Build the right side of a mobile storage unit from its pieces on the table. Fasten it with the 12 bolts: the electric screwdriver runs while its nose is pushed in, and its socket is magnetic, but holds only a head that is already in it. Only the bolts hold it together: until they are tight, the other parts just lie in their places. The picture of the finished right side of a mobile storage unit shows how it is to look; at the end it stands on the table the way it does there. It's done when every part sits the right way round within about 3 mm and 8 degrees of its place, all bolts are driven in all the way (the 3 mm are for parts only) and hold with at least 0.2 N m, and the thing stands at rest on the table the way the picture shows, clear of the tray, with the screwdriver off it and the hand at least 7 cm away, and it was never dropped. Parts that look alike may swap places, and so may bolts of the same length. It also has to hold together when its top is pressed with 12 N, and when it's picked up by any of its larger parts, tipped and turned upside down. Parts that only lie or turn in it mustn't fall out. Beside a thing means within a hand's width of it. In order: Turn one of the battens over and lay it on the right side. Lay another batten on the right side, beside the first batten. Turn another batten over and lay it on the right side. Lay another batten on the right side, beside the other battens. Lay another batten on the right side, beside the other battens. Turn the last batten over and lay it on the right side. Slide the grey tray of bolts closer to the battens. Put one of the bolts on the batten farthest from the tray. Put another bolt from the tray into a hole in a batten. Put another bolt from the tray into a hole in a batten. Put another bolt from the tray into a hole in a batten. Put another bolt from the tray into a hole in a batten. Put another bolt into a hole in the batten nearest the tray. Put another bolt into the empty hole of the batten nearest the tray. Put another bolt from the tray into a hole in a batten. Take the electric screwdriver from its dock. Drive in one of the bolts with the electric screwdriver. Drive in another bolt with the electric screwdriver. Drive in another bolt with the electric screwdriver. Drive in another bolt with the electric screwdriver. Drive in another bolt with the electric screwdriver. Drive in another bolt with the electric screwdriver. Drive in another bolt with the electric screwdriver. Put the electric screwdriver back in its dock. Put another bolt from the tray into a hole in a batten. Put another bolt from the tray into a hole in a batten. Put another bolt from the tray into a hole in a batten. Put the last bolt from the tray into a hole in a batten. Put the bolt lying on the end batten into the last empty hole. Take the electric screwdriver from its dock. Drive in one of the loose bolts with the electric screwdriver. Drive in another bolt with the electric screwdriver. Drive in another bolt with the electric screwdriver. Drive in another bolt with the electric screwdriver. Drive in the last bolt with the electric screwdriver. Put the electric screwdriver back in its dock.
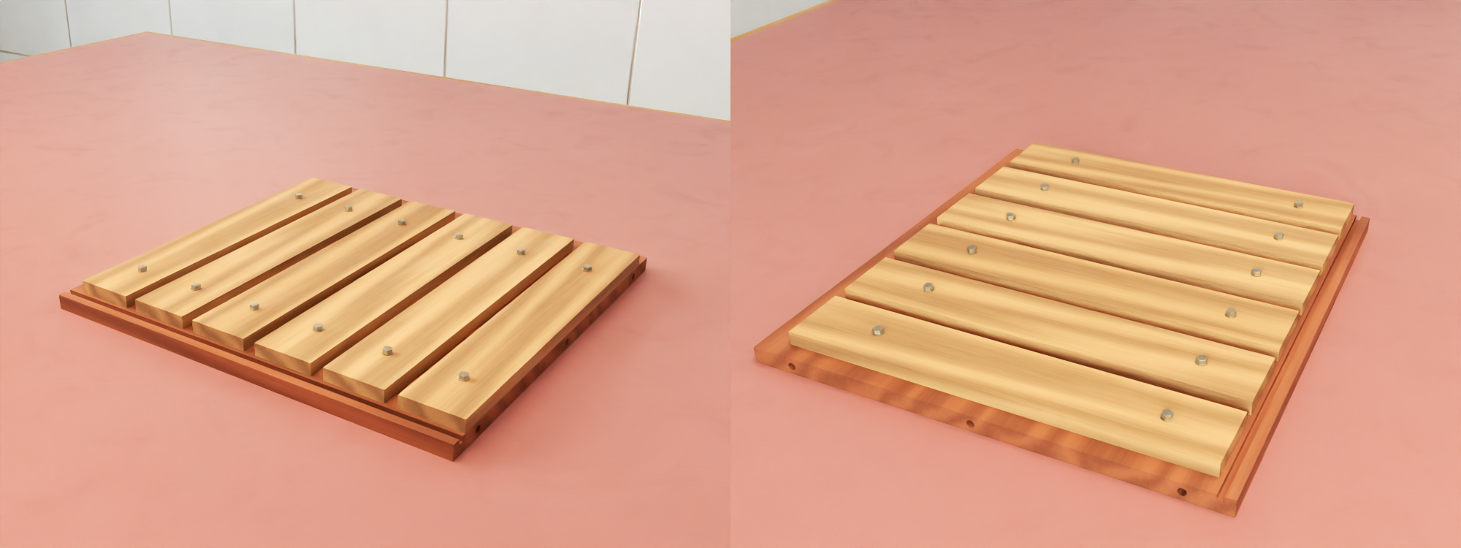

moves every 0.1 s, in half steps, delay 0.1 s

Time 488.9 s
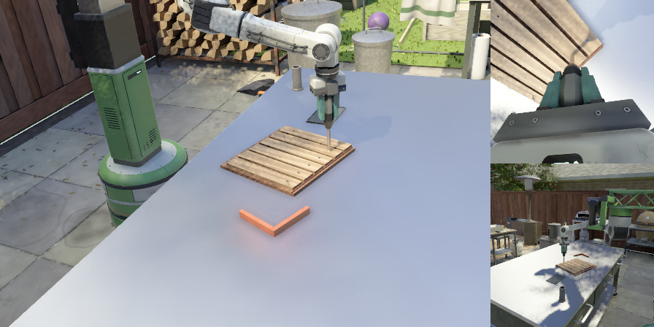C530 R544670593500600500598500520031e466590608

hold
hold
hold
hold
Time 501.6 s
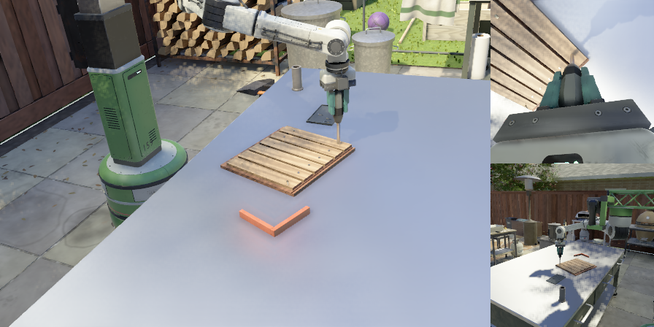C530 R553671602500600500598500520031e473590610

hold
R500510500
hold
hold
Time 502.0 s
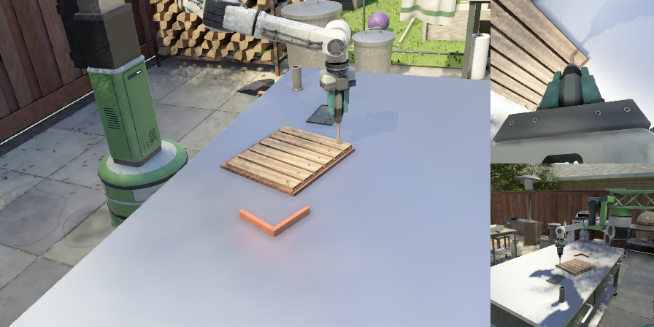C530 R553671602500600500598500520031e474590610

hold
hold
hold
R498508501
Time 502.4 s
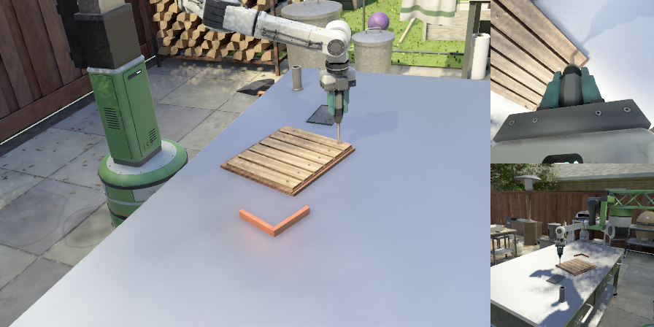C530 R553671602500600500598500520031e474591610

hold
hold
hold
hold
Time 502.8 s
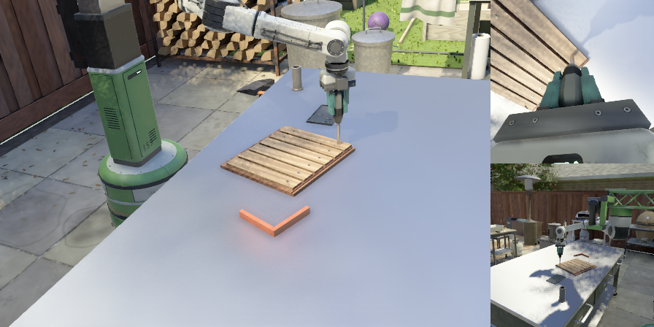C530 R553671602500600499598500520031e473590610

R500508500
hold
hold
hold
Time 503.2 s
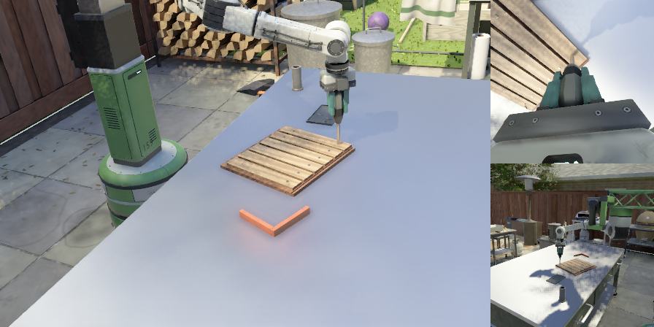C530 R553671602500600500598500521031e473591610

hold
hold
hold
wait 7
R498500501
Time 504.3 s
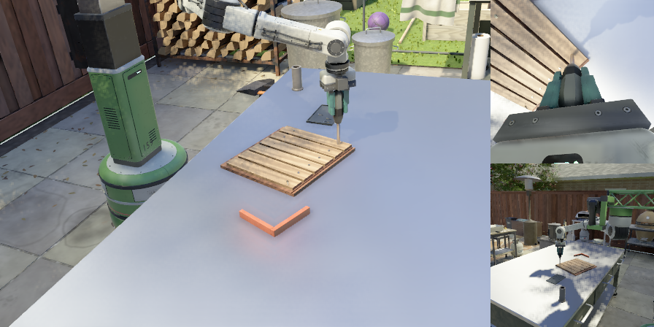C530 R553671602500600500598500520031e473591610

R498482501
R498470501
R500466500
R500462500
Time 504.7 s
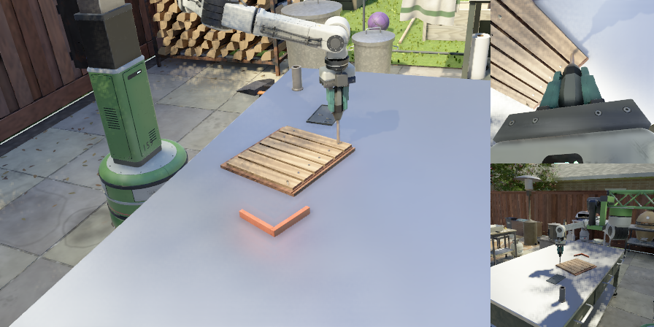C530 R552668602500600500598500520031e473589610

R500448500
R498432510500498500500
R494424532500490500500e488446504
R490430556500480500500
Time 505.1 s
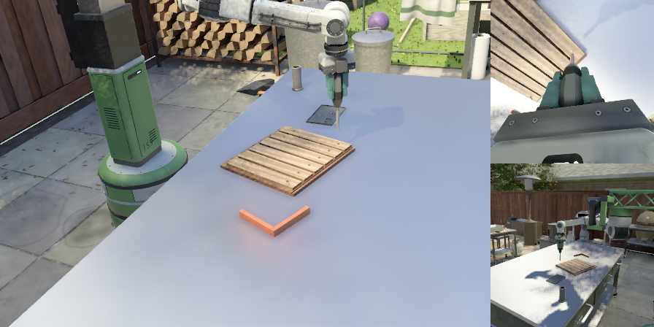C530 R552656604501600499598500521031e472583610

R487448581500472500500
R484466598500468500500
R484480605501464502500
R483488607501464502500
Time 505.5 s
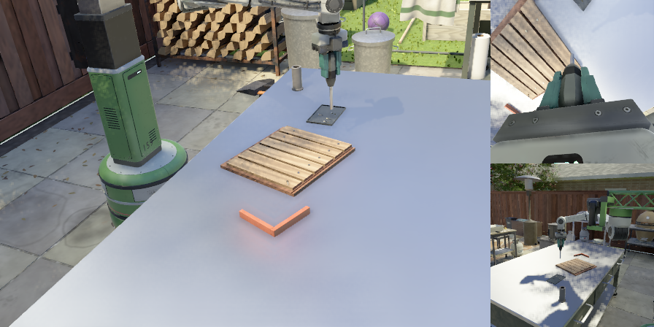C530 R549647621501600499591500540031e469573611

R486494610501464502500
R486498610502462499500
R484498609502462499500
R483498607500464500500
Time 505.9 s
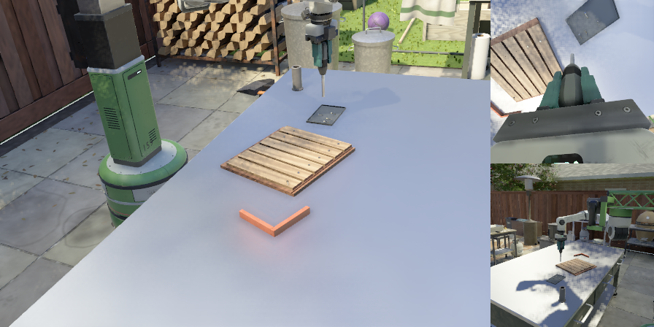C530 R546646644501600500577500564031e471571612

R484498609500464500500
R484496609501464502500
R483496607501464502500
R483498607502464499500
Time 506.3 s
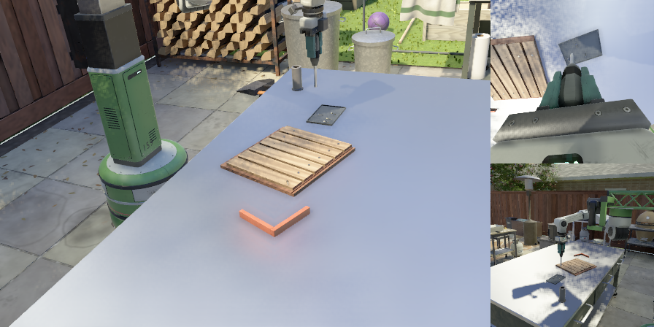C530 R543646667500600499558500581031e479569615

R483500607502462499500
R484498609500462500500e569494539
R485496608500464500500
R485496608500464500500
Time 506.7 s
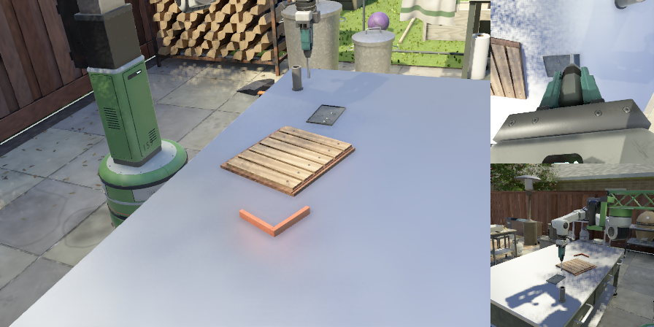C530 R539646690501600500534500594031e492569622

R484498609501464502500
R484498609500464500500
R483498607502464499500
R484500605502466499500
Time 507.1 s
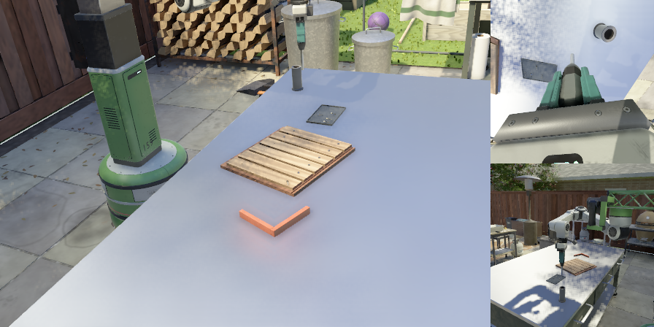C530 R536646712501600500508500600031e509569634

R485502595500468500500
R487504581500472500500
R490506564500478500500
R492506547502484499500
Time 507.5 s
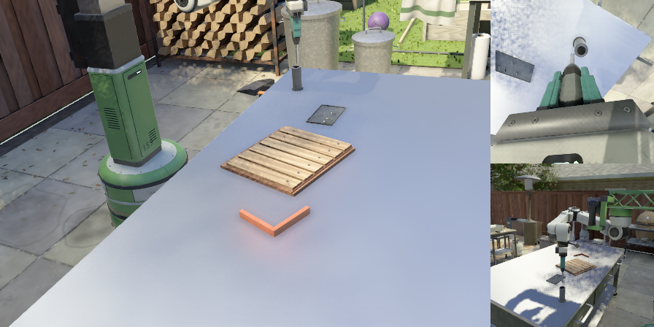C530 R533647731501600500486500599031e522570650

R496508527
R498508510501496502500
hold
R500500500500500500500
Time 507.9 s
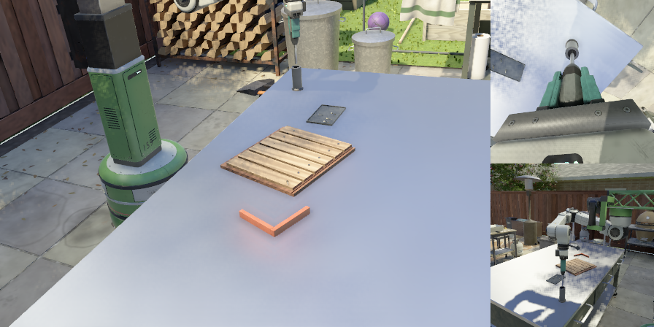C530 R532649736500600501480499598031e526572655

R500498500
hold
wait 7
R500508500
R500522500
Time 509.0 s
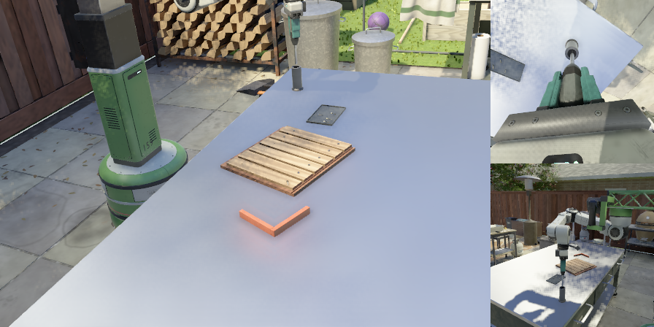C530 R532649736500600501481499598031e526573655

R498542501
R497556499
R499564498
R499566498
